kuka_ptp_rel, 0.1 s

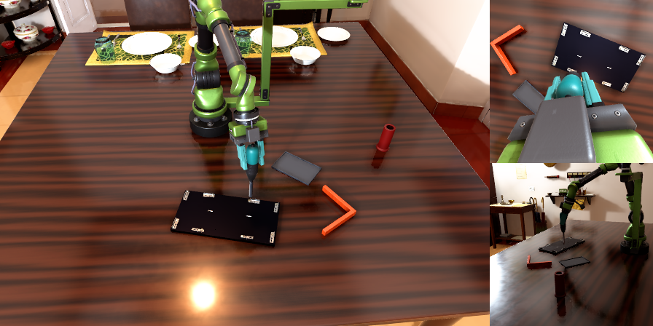R joints -7 10 10 109 -16 48 -10, 420 120 185, 32 9 -94, 27 -96 0, 40. Camera 1111 41 865, -71 6 -70, 9 100 0

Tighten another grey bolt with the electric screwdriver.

GRIP(30.0)
